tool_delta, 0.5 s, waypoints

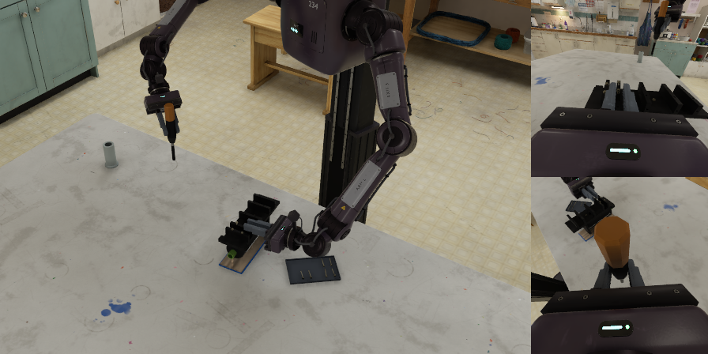R -285 1093 1663, 31 65 -70, -91 0 -41, 28. L -31 1206 1344, -89 7 45, 45 1 89, 12. Base. Camera 1332, 1 61 79, 100 -1 0

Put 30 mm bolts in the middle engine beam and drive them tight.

R501500499500500500473 L500500500 B500500500
